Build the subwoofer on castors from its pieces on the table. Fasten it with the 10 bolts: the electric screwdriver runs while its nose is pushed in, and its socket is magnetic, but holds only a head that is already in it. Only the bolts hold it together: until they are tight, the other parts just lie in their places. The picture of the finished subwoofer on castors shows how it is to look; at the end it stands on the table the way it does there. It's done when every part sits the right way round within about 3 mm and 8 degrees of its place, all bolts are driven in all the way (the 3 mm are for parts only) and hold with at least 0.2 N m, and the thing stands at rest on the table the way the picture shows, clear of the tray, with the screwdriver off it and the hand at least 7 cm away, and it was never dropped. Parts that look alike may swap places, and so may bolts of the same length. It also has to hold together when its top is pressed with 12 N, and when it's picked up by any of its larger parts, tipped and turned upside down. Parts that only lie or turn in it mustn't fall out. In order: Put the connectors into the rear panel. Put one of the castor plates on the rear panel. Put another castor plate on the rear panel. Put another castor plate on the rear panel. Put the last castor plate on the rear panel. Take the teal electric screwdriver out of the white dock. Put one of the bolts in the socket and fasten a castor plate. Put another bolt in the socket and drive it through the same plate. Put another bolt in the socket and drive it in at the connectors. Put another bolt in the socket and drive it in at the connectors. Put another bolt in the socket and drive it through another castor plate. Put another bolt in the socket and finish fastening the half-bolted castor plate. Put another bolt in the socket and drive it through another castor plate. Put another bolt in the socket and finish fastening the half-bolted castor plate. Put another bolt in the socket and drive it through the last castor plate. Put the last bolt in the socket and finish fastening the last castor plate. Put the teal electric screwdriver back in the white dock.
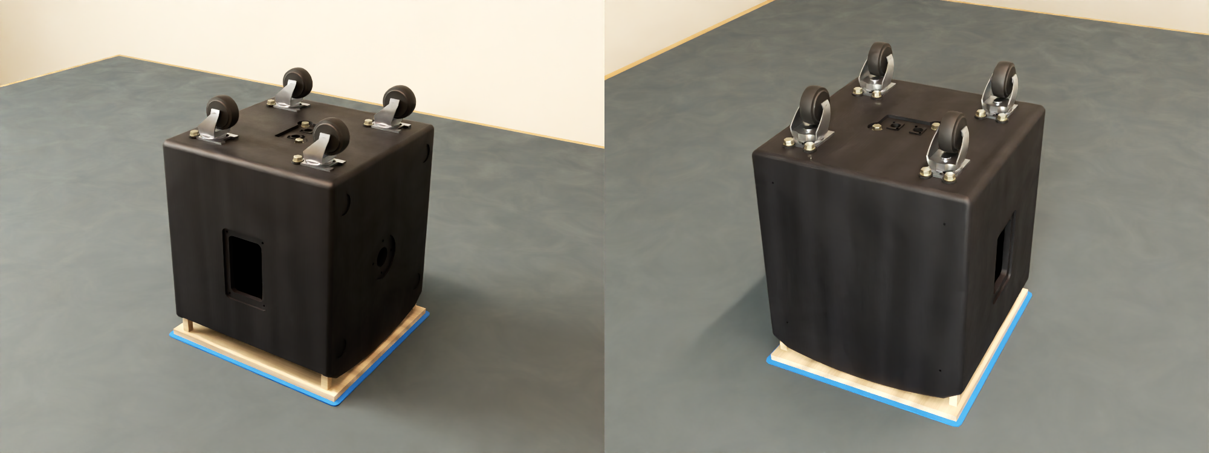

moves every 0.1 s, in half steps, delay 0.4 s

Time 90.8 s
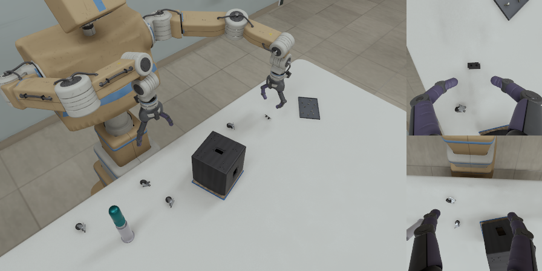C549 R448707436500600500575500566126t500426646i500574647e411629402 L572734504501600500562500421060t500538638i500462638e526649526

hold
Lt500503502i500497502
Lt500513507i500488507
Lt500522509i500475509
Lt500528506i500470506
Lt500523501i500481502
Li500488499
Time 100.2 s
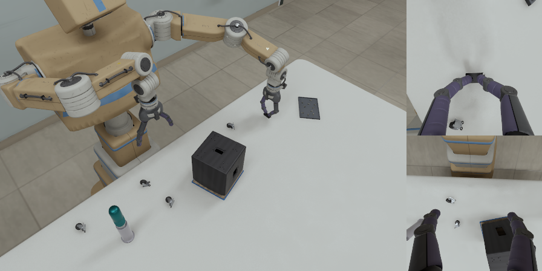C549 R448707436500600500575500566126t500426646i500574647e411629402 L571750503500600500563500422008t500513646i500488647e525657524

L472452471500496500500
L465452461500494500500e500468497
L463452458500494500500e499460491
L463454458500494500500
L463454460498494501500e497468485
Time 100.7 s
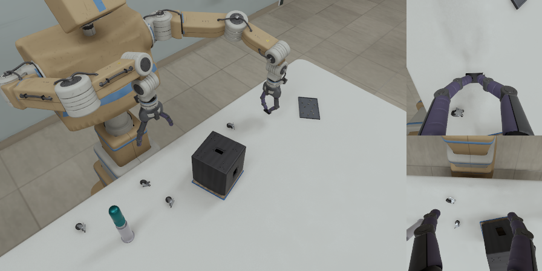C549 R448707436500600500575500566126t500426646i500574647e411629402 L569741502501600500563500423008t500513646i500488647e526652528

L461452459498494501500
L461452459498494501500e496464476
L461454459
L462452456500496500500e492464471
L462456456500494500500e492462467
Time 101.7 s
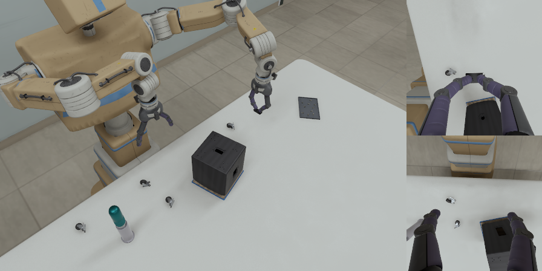C549 R448707436500600500575500566126t500426646i500574647e411629402 L551717478502600499571498430008t500513646i500488647e524633523

L462466456498496501500e483472461
L462472456498496501500
L460474457500494500500
L457476452500494500500
L457482452500494500500e479480456
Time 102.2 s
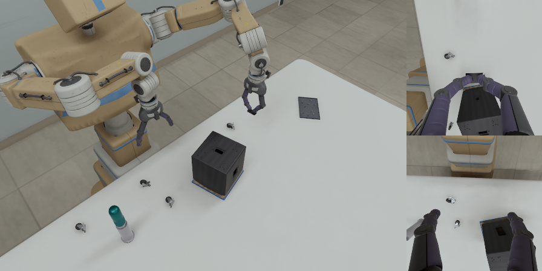C549 R448707436500600500576500566126t500426646i500574647e411629402 L542707466502600499575498434008t500513646i500488647e521625516

L457484449498494501500
L457488449498496501500
L456492450498496501500
L456494450500494500500
L454496452499494498500
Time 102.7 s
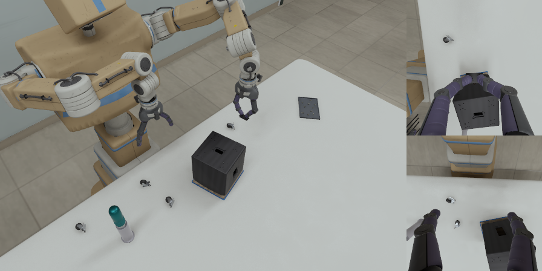C549 R448707436500600500576500566126t500426646i500574647e411629402 L533702454502600499578497438008t500513646i500488647e517620507

L454498452497494500500
L454498449497494500500
L456498448498494501500
L454498449500496500500
L457498452499496498500
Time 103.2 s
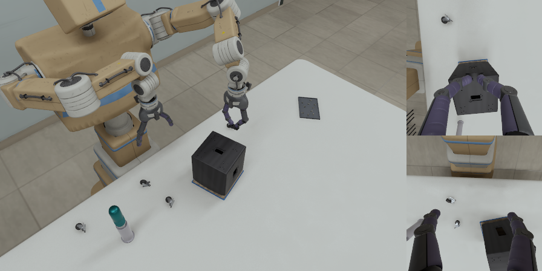C549 R448707436500600500576500566126t500426646i500574647e411629402 L522701440502600498581497442008t500513646i500488647e511618495

L458502454497496500500
L469512466498496501500
L482522481
L491528491499498498500e491514484
L496528498
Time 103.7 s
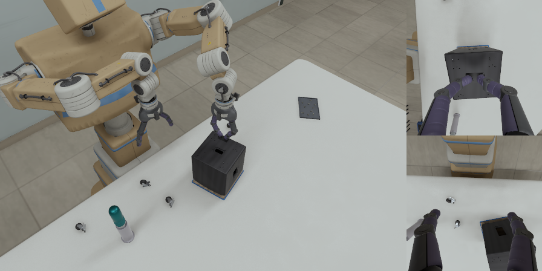C549 R448707436500600500576500566126t500426646i500574647e411629402 L511701426503600497584496446008t500513646i500488647e504620482

L498520501
hold
hold
hold
L496498501
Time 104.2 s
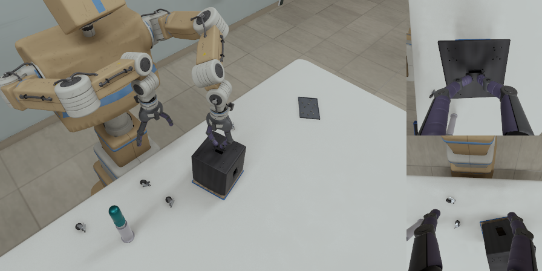C549 R448707436500600500575500566126t500426646i500574647e411629402 L508708422503600497585496447008t500513646i500488647e500623477

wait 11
L496504501
L496512501
L496514501501500502500
L494512502
L494508499
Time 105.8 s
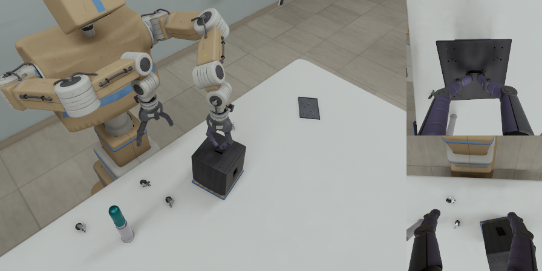C549 R448707436500600500575500566126t500426646i500574647e411629402 L508709422503600497585496447008t500513646i500488647e501624477

L496504501
hold
hold
hold
hold
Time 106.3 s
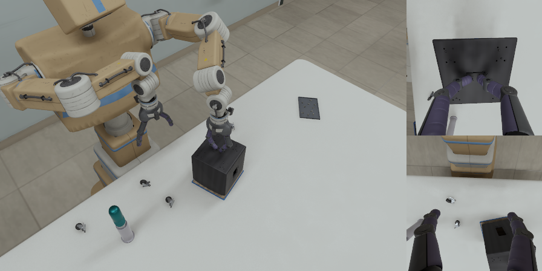C549 R448707436500600500576500566126t500426646i500574647e411629402 L508713422502600497585497447008t500513646i500488646e501627476

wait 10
L498500501
hold
L500498500
hold
hold
hold
L497498502
hold
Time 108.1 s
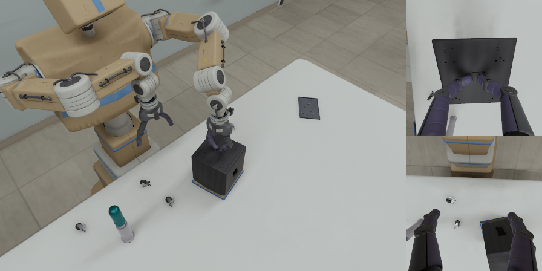C549 R448707436500600500575500566126t500426646i500574647e411629402 L508713421502600497585497447008t500513646i500488646e501627476

hold
L497500502
hold
hold
hold
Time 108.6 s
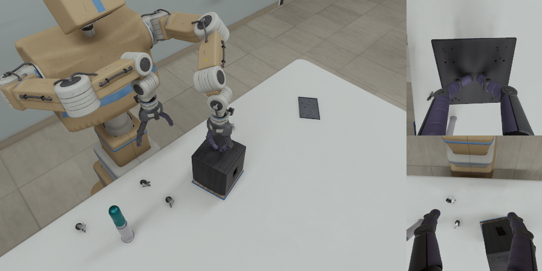C549 R448707436500600500575500566126t500426646i500574647e411629402 L508713422502600497585497447008t500513646i500488646e501627476

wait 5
Le507526495
hold
hold
hold
hold
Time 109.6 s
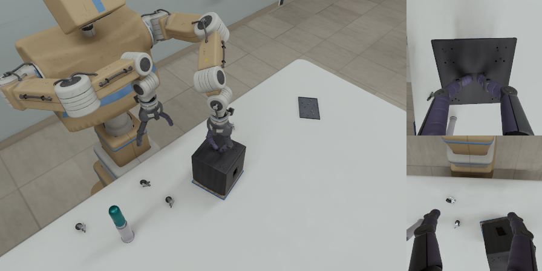C549 R448707436500600500575500566126t500426646i500574647e411629402 L508713422502600497585497447008t500513646i500488646e501627476

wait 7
L497498502500502500500
hold
hold
hold
L498500501
hold
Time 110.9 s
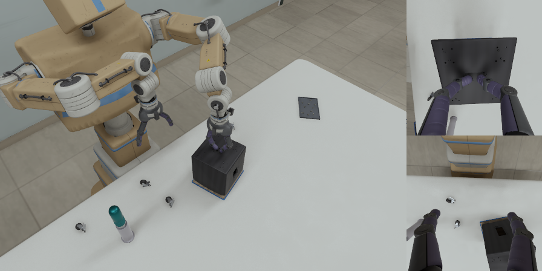C549 R448707436500600500575500566126t500426646i500574647e411629402 L508713422501600497584497446008t500513646i500488646e502630476

L497498502
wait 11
Le503522493
hold
hold
hold
hold
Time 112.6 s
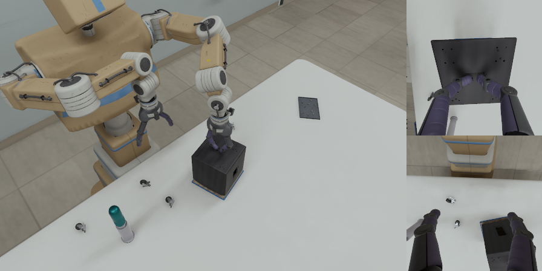C549 R448707436500600500576500566126t500426646i500574647e411629402 L508713422502600497584497446008t500513646i500488646e503630476

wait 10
L498498501
hold
L497500502
L497498502499498498500
hold
L497498502500500500500
hold
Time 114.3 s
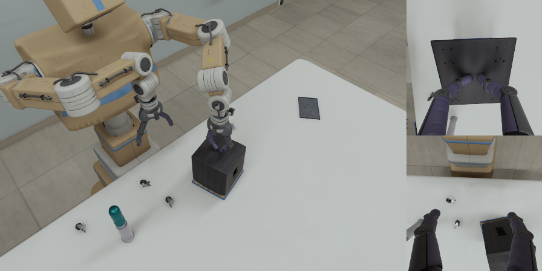C549 R448707436500600500576500566126t500426646i500574647e411629402 L508713422501600497584497446008t500513646i500488646e503632476

hold
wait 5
Le497520492
hold
L497500502
hold
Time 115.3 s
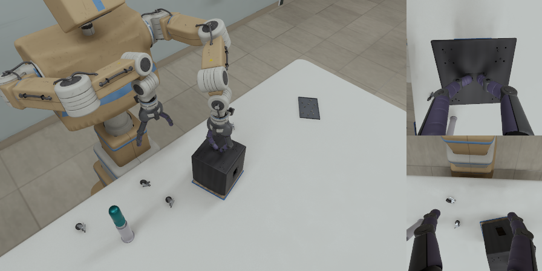C549 R448707436500600500575500566126t500426646i500574647e411629402 L508713422502600497585497447008t500513646i500488646e504632476

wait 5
Li500505498
Lt500499499i500502499
Lt500502500i500498500
Lt500503500i500496500
Lt500504500
Li500495501
Lt500503500
L496498501t500502501i500496502
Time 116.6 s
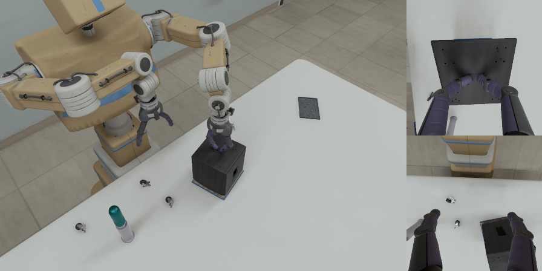C549 R448707436500600500575500566126t500426646i500574647e411629402 L508713422502600497585497447008t500513646i500488646e504634476

Li500496502e494494495
L496496501t500499500i500501500
L496492501t500494498i500507498
L496488501t500499500i500499500e493488497
L496482501i500498501
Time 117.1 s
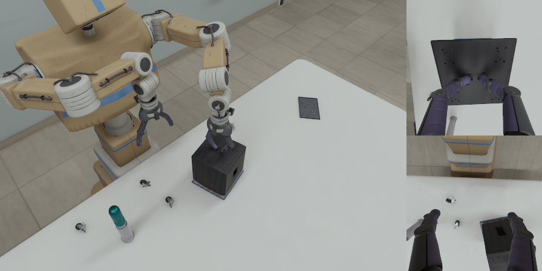C549 R448707436500600500575500566126t500426646i500574647e411629402 L508713422502600497585497447015t500517646i500485646e504634476

L496478501
L497480502
hold
hold
hold
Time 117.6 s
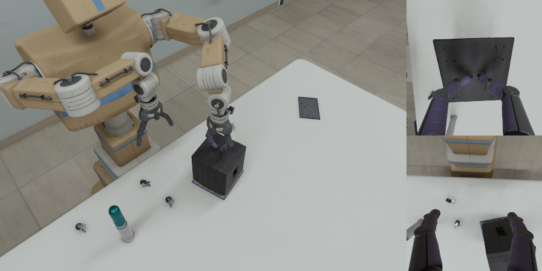C549 R448707436500600500576500566126t500426646i500574647e411629402 L508711421502600497585497447013t500516646i500486646e503631476

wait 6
L497498500e491496494
L496506498503500500500
L496512498506502501500
L495514496506502501500e477506477
L494512499
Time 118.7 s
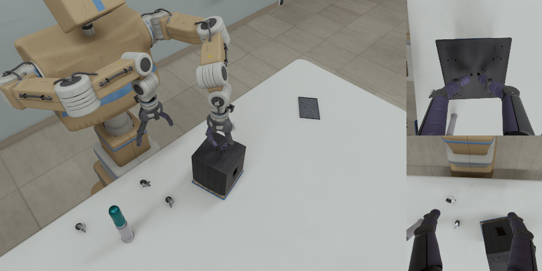C549 R448707436500600500575500566126t500426646i500574647e411629402 L508709421502600497585497447015t500516646i500485647e503630476

L496508501503500500500
L497506502
hold
hold
hold
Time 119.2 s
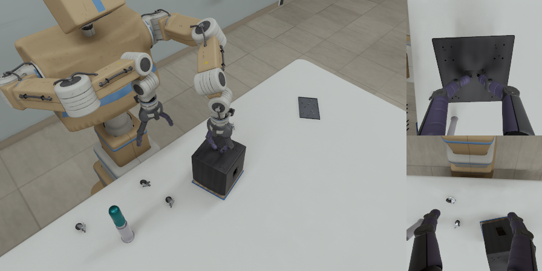C549 R448707435500600500576500566126t500426646i500574647e411629402 L508712420501600500584499446015t500516646i500485647e499630473

hold
Li500499500
hold
L495500503t500501500
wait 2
L497498502
Li500501500
Lt500496500i500505500
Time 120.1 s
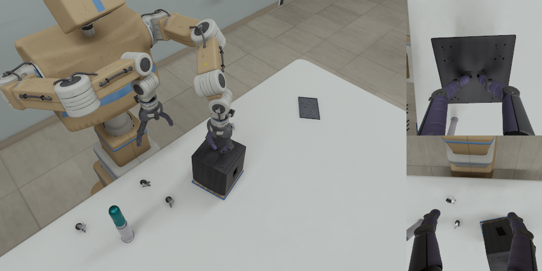C549 R448707436500600500576500566126t500426646i500574647e411629402 L508713421500600501584500446015t500516646i500484647e498630472

hold
Lt500495500i500505500
Lt500496500i500500499
Lt500499500i500501499
L497500502t500497499i500506498
Li500508498
L496498505
Lt500497498
L497498507
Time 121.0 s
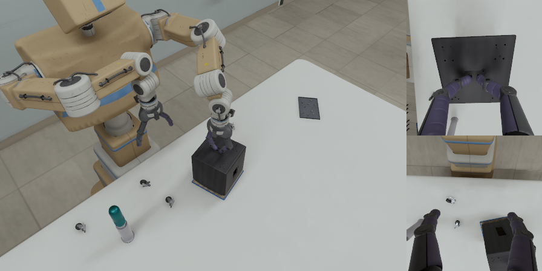C549 R448707436500600500575500566126t500426646i500574647e411629402 L508713420500600501584500446008t500512646i500486647e498630472

L497498507
L501498504
L500498503
L497496502
hold
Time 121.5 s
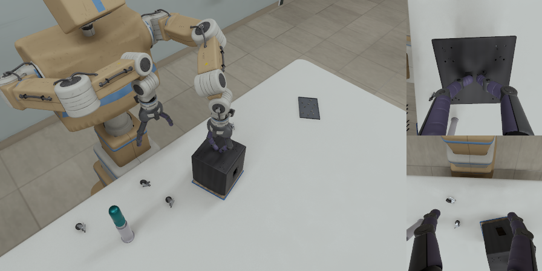C549 R448707436500600500575500566126t500426646i500574647e411629402 L508713421500600501584500446005t500512646i500490646e499630473

hold
hold
hold
hold
L495498503
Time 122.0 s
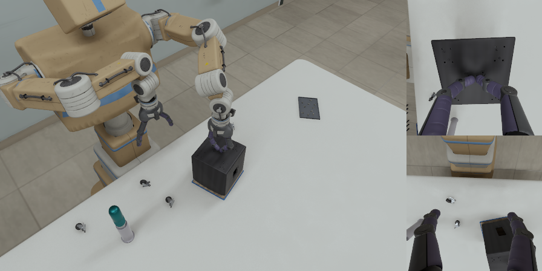C549 R448707436500600500575500566126t500426646i500574647e411629402 L508713421500600501584500446000t500511645i500494645e499630473

hold
L495500503
hold
L497500502499500498500
L496500501
L494500502
hold
L492498503
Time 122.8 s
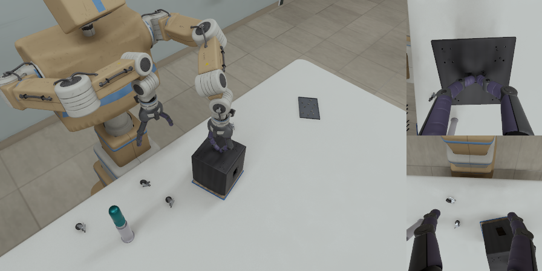C549 R448707436500600500575500566126t500426646i500574647e411629402 L508713421500600501584500446001t500511645i500494645e499631473

hold
hold
hold
hold
hold
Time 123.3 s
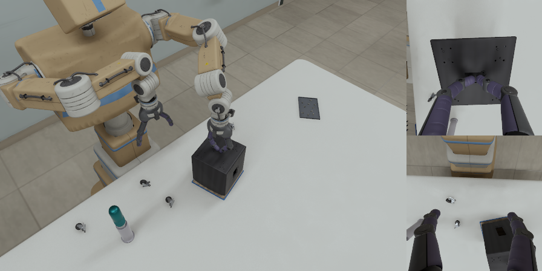C549 R448707436500600500575500566126t500426646i500574647e411629402 L508713421501600500584499446001t500512645i500494645e500631473

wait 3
Le497516492
Lt500499500i500497501
Lt500502500i500493501
Lt500504501i500490502
L497498502t500504501
L497498502t500504501i500493502
Lt500501500i500493502
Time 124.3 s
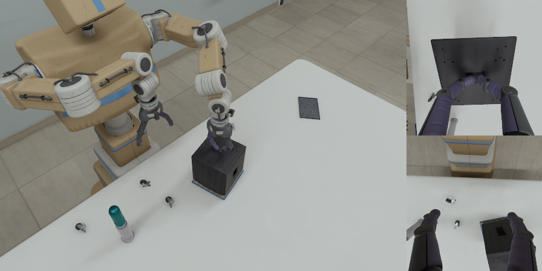C549 R448707436500600500575500566126t500426646i500574647e411629402 L508713421501600500584499446001t500512645i500494645e500632473

Lt500501500i500492502
hold
L497496502i500491502
L497492502i500497501e492490496
L496490501
L496486501
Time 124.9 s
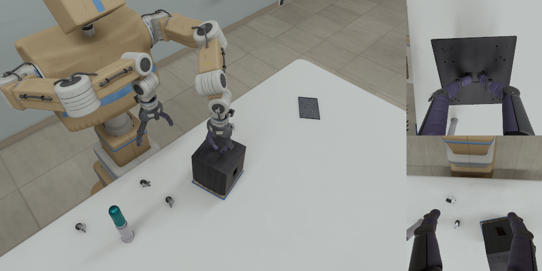C549 R448707436500600500576500566126t500426646i500574647e411629402 L508713421501600500584499446011t500516646i500488645e500632473

L497482502i500502500e492486499
L498480504
L497484502
hold
hold
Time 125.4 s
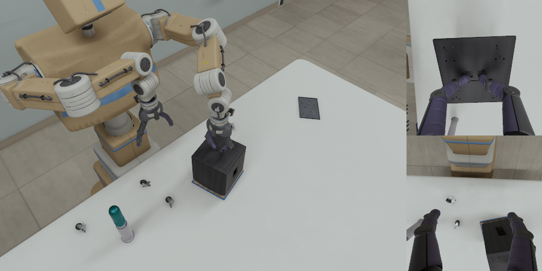C549 R448707436500600500576500566126t500426646i500574647e411629402 L508712421501600501584499446018t500517646i500482647e499630473

hold
hold
hold
hold
L497498502
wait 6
